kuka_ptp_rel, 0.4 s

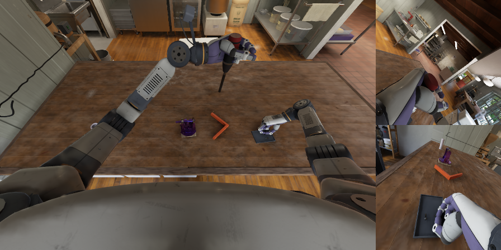R joints 35 42 -18 40 82 -99 -93, 469 -448 -2, -31 11 -95, 25 97 3, 0, tips 18 38 105, 20 51 107, 6 44 64, -10 41 57, -21 40 52. L joints 54 8 -46 94 91 -40 55, 494 -191 461, -52 -85 0, -85 52 -3, 9, tips 16 -16 126, 20 -37 117, 6 -43 77, -10 -39 76, -22 -36 73. Torso joints 720. Base. Head 0 58. Camera 119 0 657, 53 0 -85, 0 -100 0

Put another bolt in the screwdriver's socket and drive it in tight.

R: PTP_REL {A1 -1.03, A2 0.78, A3 0.67, A4 2.77, A5 0.64, A6 -0.59, A7 1.74}
R: SET_index({index_x -0.6, index_y 0.4, index_z 1.3})
R: SET_middle({middle_x 0.0, middle_y 0.8, middle_z 0.7})
R: SET_ring({ring_x 0.0, ring_y 0.7, ring_z 1.8})
L: PTP_REL {A1 -0.01, A2 0.07, A3 -0.01, A4 0.17, A5 -0.08, A6 0.03, A7 0.13}
L: GRIP(6.4)
